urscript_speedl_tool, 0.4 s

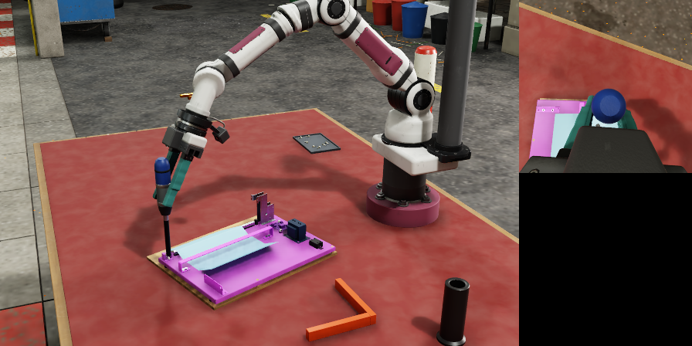R -195 533 1165, -39 88 -27, -58 -1 81, 30. Camera 1456, -1 38 92, 100 2 0

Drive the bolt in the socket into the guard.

speedl(in_tool([-0.005, -0.001, 0.006, 0.00, 0.00, 0.00]), a=5)
rq_move(255)
